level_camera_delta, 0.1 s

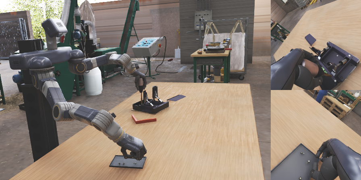R -37 546 1008, 0 98 19, 100 0 0, 5, tips 17 32 106, 18 62 108, 6 43 74, -10 40 66, -21 39 60. L 13 412 1771, -1 100 -1, -81 -2 -59, 27, tips 15 -25 124, 24 -67 125, 6 -67 125, -11 -43 56, -22 -42 51. Base. Camera 580, -1 23 97, 100 6 0

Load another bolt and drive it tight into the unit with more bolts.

R500500500500500500501t500500500i500500500m500500500r500501500l501501499 L501501500500500500485t502479494i499510497m500508498r500500500l501501500 B500500500
